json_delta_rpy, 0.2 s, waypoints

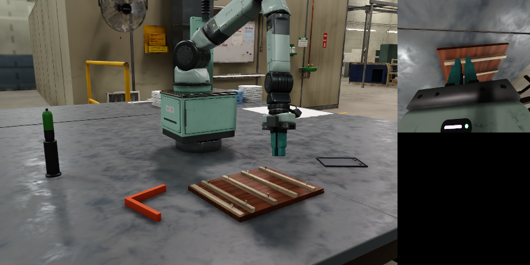R 426 52 78, 23 -14 -96, 94 27 19, 11. Camera 1164 -663 371, -85 48 -22, 50 87 0

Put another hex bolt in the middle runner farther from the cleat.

{"arm": {"position": {"x": 3.2, "y": 51.1, "z": 2.3}, "rotation": {"roll": 7.1, "pitch": 3.8, "yaw": 5.2}}}
